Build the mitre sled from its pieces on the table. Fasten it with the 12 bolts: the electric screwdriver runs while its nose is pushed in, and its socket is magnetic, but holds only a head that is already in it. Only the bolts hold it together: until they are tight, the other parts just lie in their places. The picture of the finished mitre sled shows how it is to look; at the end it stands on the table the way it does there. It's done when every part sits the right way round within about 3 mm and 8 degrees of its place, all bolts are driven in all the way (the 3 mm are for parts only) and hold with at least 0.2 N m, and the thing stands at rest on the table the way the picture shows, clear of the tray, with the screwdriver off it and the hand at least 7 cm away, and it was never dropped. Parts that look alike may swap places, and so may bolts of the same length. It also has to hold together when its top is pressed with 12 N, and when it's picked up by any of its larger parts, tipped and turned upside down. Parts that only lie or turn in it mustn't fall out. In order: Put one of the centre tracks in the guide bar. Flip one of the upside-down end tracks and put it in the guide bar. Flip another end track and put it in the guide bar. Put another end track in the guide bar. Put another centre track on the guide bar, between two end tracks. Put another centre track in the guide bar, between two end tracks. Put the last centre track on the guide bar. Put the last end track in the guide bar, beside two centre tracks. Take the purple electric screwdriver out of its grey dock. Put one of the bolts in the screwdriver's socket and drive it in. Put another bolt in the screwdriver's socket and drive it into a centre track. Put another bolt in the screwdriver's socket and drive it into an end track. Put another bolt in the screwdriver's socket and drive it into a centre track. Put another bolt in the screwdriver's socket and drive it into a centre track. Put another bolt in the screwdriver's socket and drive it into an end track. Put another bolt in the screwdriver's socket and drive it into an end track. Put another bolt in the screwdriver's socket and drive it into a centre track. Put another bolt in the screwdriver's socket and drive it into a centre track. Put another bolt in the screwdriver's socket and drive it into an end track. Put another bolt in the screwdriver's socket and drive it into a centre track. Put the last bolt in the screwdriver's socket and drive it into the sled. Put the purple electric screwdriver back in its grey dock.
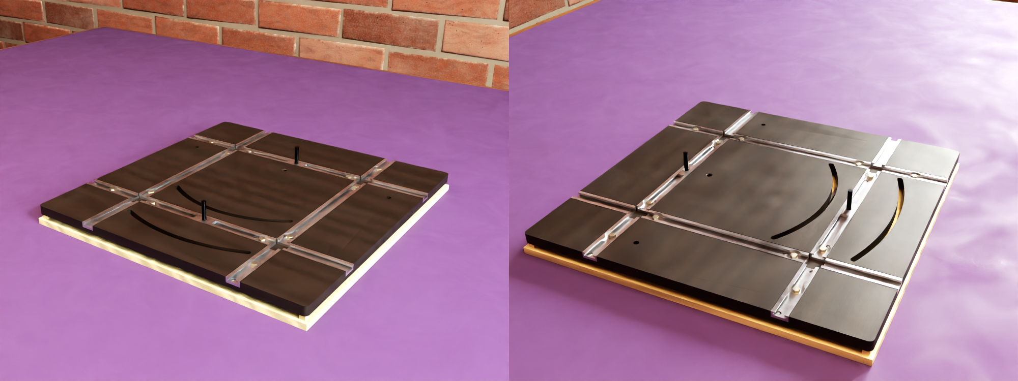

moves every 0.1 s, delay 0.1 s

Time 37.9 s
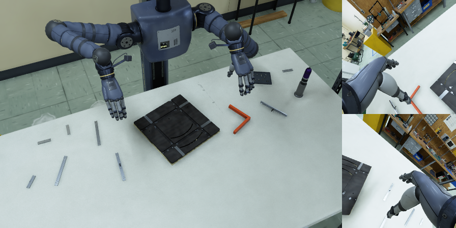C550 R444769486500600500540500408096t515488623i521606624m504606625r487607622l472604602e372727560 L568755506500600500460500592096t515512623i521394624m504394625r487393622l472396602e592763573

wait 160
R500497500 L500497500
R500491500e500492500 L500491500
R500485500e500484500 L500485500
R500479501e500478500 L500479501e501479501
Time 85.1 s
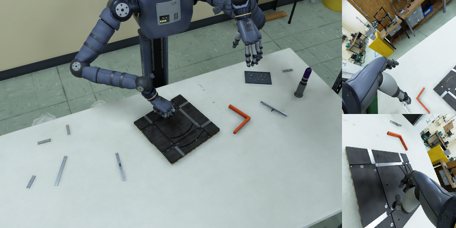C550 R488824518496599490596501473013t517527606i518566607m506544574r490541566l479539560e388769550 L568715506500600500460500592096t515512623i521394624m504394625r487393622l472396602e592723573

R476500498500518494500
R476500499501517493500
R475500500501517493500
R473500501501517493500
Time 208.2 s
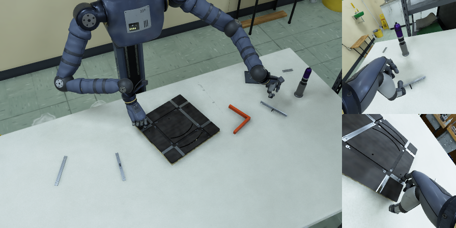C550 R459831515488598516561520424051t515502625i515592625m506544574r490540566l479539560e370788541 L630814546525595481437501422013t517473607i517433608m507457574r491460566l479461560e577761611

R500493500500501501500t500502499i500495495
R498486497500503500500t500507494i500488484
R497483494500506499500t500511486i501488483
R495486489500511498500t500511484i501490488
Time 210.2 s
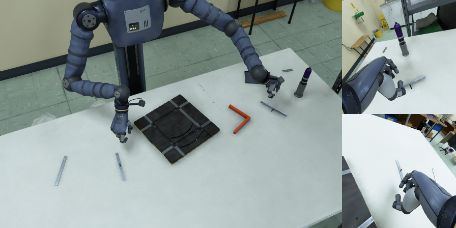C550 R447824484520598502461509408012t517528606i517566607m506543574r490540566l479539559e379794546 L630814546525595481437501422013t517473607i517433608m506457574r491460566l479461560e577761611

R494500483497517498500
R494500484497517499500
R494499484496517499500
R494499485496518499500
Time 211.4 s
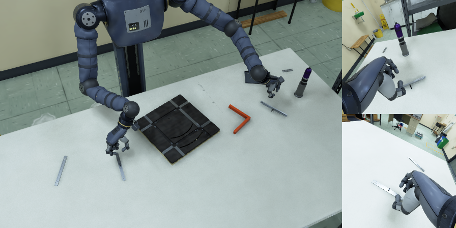C550 R439827462512596473408501462013t517527606i517566607m506543574r490540566l479539559e400795541 L630814546525595481437501422013t517473607i517433608m506457574r491460566l479461560e577761611

R497519495498506500500
R498515498499503500500
R499508500
R500503500
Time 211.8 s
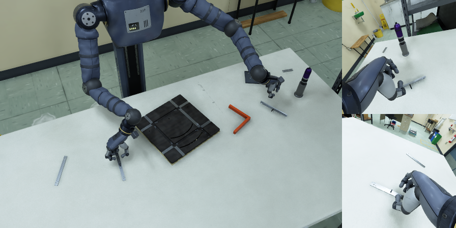C550 R438833461511595471406501467013t517527606i517566607m506543574r490540566l479539559e402796541 L630814546525595481437501422013t517473607i517433608m506457574r491460566l479461560e577761611

hold
hold
hold
hold
R500500500
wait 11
R501501498500500501500
R501503495499500502500
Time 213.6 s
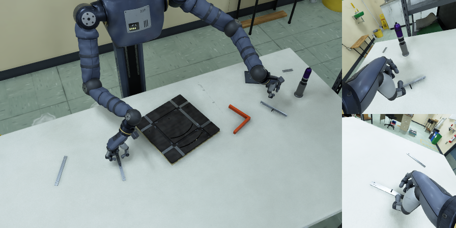C550 R439834460510595471406500467013t517527606i517566607m506543574r490540566l479539559e403796541 L630814546525595481437501422013t517473607i517433608m506457574r491460566l479461560e577761611

R502506491499500503500
R503510488499500504500
R503512488499500504500
R502513490499500503500
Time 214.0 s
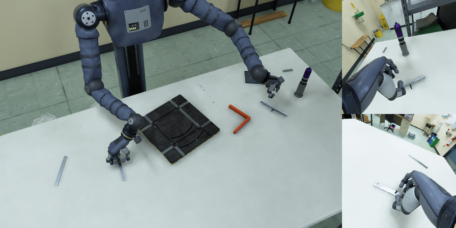C550 R440838456505595470406495467013t517527606i517566607m506543574r490540566l479539559e407794538 L630814546525595481437501422013t517473607i517433608m506457574r491460566l479461560e577761611

R501512495
R501510498
R500507500
R500504500
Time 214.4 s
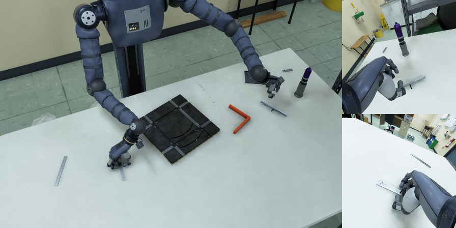C550 R440842454504595469406493467012t517528606i517566607m506543574r490540566l479539559e409794538 L630814546525595481437501422013t517473607i517433608m506457574r491460566l479461560e577761611

hold
R499503500
Rt500502501i500497500
Rt500501501i500499500
Rt501504500i501496499m500500498r500500498l500500498
Rt501506499i501494498m500500497r500500497
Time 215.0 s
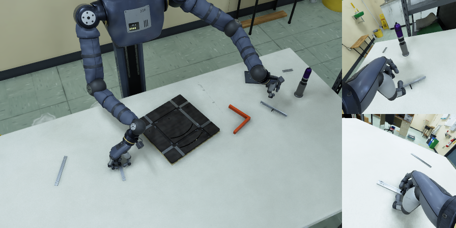C550 R440842454504595469406494467011t517529606i518565607m506543574r490540566l479539559e409794538 L630814546525595481437501422013t517473607i517433608m506457574r491460566l479461560e577761611

Rm500500497r500500497l501500497
Rt500505499m500500497r500500497l501501497
Rm500500497r500500497
Rt500503500i500498500m500500497r500500497l500500498
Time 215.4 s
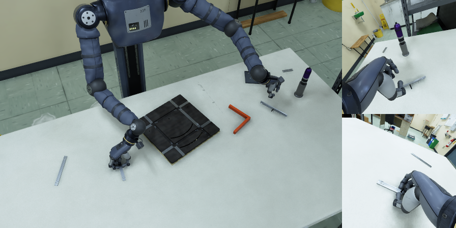C550 R440842454504595469406493467003t518534605i518560606m506543570r490540562l479540556e409794538 L630814546525595481437501422013t517473607i517433608m506457574r491460566l479461560e577761611

Rt500503499m500500497r500500497l500500498
Rt500504499i501496499m500500497l500500498
Rt500505499i501495499m500500497r500501497l500501498
Rm500500497l500501498
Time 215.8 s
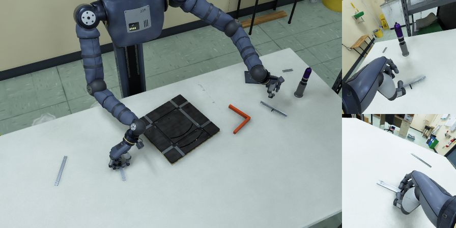C550 R440842454504595469406493467002t518534605i519560606m506543566r490540559l479540553e409794538 L630814546525595481437501422013t517473607i517433608m506457574r491460566l479461560e577761611

Rm500501498
Rm500501498r499501499l500501499
Rt500506498m500501499
Rm500501499r500501499
R499501500r500501499
R499498500
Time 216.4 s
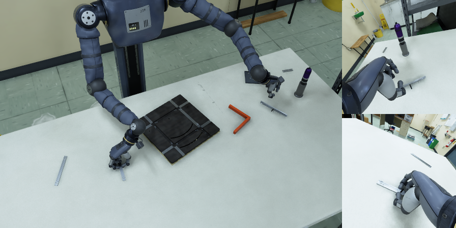C550 R440842454504595469406493467003t518534606i519559607m506545563r490542557l479542551e409794538 L630814546525595481437501422013t517473607i517433608m506457574r491460566l479461560e577761611

R500491502500499500500r500501499
R503480505500497500500i501494497e491500500
R508470511500492500500
R513462517500487500500t501506497
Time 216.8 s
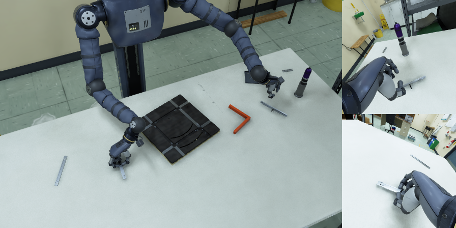C550 R441836455505595469407493464003t518535606i519559607m506545563r490543556l479542551e405794538 L630814546525595481437501422013t517473607i517433608m506457574r491460566l479461560e577761611

R516462522500484500500
R517466523500483499500
R517474524501482499500
R517484525501481500500e484501505
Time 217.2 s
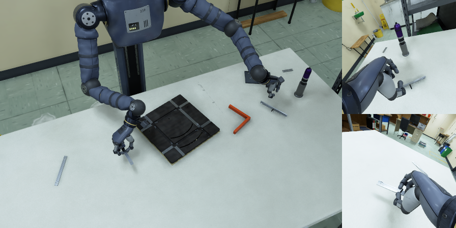C550 R448820465513595471418494443003t518535606i519559607m506545563r490543556l479542551e399796541 L630814546525595481437501422013t517473607i517433608m506457574r491460566l479461560e577761611

R517493525500481500500
R517498525501481499500
R517500525501481499500
R518501524501480499500
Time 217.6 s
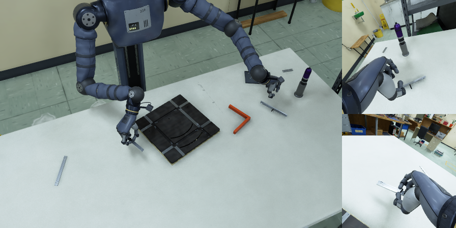C550 R456818476521595477438495422003t518535606i519559607m506545563r490543556l479542551e393797545 L630814546525595481437501422013t517473607i517433608m506457574r491460566l479461560e577761611

R518501524501480499500
R517500524501481499500e486498502
R517500525500481500500
R517500525500481500500
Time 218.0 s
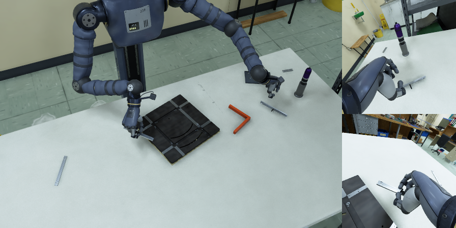C550 R464818487527595485463496407003t518535606i519559607m506545563r490543556l479542551e387796546 L630814546525595481437501422013t517473607i517433608m506457574r491460566l479461560e577761611

R518501526501481499500
R519500525501481499500
R519500525501481500500
R518500525501481500500e494497495
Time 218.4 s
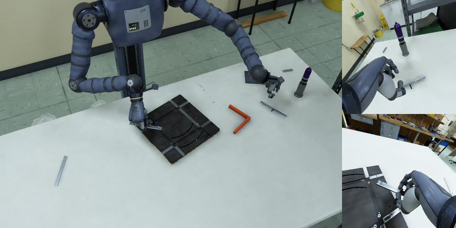C550 R472818499530595494491497400003t518535606i519559607m506545563r490543556l479542551e384796547 L630814546525595481437501422013t517473607i517433608m506457574r491460566l479461560e577761611

R518500525501481500500
R519500524501481500500
R519499523501481499500
R519499524501481499500
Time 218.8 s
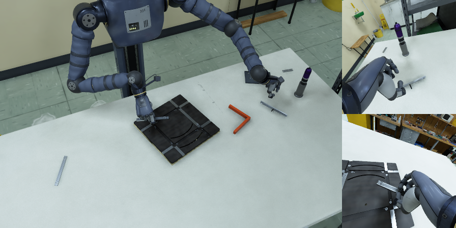C550 R480818510530595504520498402003t518535606i519559607m506545563r490543556l479542551e383795545 L630814546525595481437501422013t517473607i517433608m506457574r491460566l479461560e577761611

R519502525501480500500
R519505525501480500500
R519512524501482500500e504497493
R519521523501483500500
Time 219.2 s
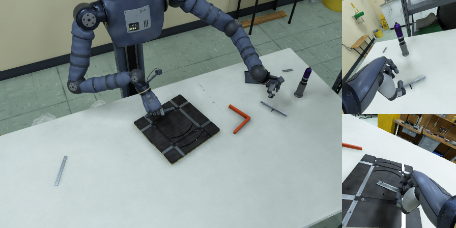C550 R489820521528595514548499412003t518535606i519559607m506545563r490543556l479542551e385794542 L630814546525595481437501422013t517473607i517433608m506457574r491460566l479461560e577761611

R516527519501485500500
R510528514501490500500
R505523508500495500500
R501516503
